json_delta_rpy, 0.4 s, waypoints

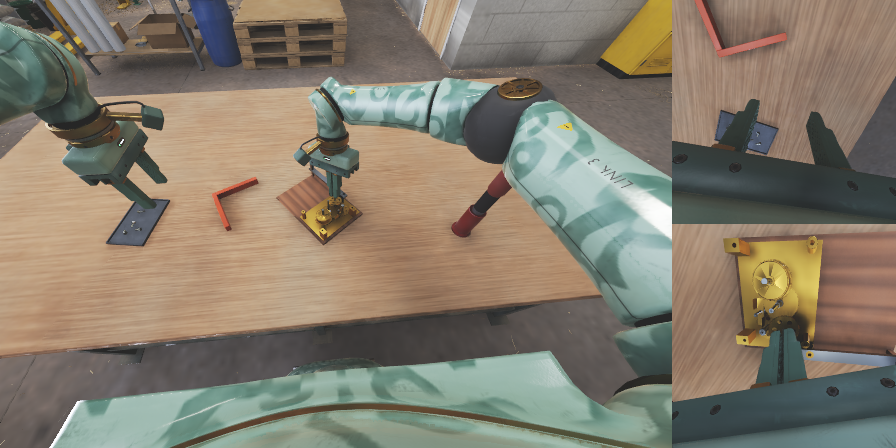R 557 -37 65, -20 -1 -98, 63 77 -13, 2. L 491 319 182, 0 0 -100, -100 1 0, 54. Base. Camera 174 -6 510, 54 -5 -84, -9 -100 0

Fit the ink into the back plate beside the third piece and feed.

{"right": {"position": {"x": -3.3, "y": 2.3, "z": -0.3}, "rotation": {"roll": -2.7, "pitch": -3.1, "yaw": -2.2}, "grip": 0.00}, "left": {"position": {"x": 0.0, "y": 0.0, "z": 0.1}}, "base": {"forward": 0.0, "left": -0.2, "turn_left": 0.0}}
